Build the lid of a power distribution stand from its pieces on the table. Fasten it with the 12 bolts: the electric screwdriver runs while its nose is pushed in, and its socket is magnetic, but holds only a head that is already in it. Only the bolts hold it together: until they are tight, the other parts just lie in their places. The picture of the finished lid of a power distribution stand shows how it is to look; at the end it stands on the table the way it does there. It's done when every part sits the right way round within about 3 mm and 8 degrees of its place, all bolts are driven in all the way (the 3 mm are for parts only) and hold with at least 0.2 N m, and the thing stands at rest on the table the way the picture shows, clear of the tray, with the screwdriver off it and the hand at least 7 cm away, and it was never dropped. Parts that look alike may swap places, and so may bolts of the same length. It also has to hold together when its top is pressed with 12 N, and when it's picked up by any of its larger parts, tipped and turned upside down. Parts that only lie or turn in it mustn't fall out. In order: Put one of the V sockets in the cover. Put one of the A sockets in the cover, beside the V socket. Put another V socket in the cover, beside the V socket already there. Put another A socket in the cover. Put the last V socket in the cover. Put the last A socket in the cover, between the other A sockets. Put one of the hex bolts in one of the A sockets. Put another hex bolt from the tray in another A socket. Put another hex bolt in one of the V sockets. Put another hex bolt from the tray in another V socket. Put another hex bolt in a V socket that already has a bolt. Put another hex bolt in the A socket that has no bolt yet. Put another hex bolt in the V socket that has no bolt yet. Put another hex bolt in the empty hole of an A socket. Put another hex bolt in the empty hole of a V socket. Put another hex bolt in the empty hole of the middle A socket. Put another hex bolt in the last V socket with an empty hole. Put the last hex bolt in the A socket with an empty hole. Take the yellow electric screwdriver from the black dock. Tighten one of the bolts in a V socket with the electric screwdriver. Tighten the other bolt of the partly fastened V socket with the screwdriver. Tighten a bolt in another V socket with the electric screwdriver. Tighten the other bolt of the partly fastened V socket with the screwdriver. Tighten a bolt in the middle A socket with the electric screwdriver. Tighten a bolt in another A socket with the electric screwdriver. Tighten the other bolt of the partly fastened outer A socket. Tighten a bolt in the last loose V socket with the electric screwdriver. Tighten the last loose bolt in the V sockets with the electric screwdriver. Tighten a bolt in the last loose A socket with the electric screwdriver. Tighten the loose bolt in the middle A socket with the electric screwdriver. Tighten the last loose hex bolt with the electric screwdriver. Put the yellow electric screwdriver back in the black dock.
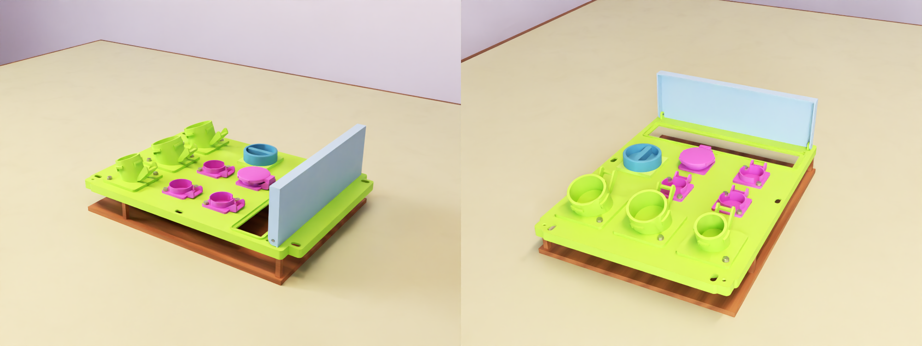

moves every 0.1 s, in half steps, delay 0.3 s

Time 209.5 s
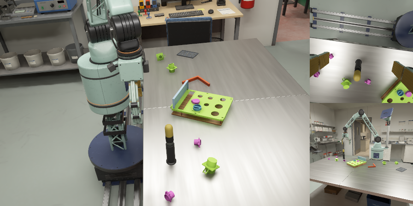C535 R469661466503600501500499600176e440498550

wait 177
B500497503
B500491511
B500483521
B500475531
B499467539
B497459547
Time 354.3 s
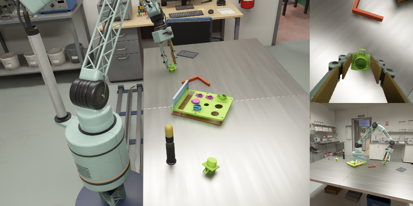C535 R512721685521594472420500441058e457563631

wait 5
R500500500500500500478
hold
hold
hold
hold
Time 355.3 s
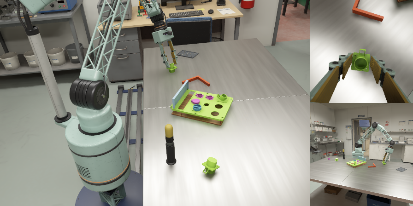C535 R513721686521594472420500441050e457563631

hold
R500498500
R500492500
R500484500
R500474500
R500470500
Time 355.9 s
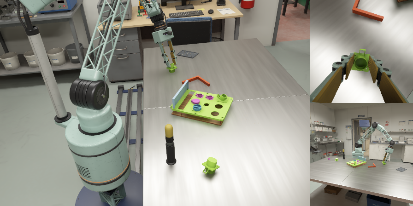C535 R513721686521594472420500441045e457563631

R500476500498500501500
R500484500
hold
hold
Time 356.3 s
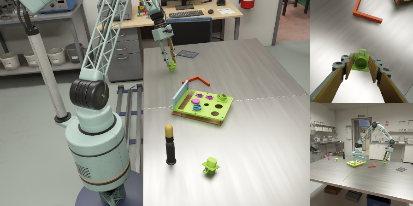C535 R513716685521594472420501441045e456561629

hold
hold
hold
hold
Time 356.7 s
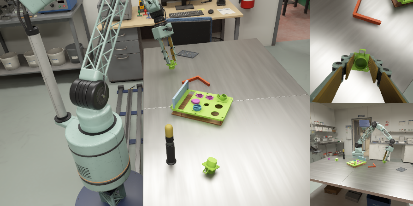C535 R513714685521594472420500441045e456560628

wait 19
R500498500
R508490489502504499500
R518480478504510498500
R534472456506520499500
R546470439507530501500
R555474426507536501500
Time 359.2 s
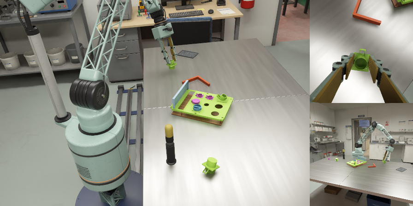C535 R513714685521594471419500441045e456560628

R553476422507538501500
R549480422506538499500
R545482424504538500500
R540484424504538500500
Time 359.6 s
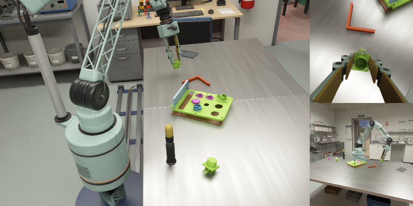C535 R522708673516595473409504458045e462553618

R538484423504538500500
R534484425504538498500
R532486426504538498500
R530488429502538499500
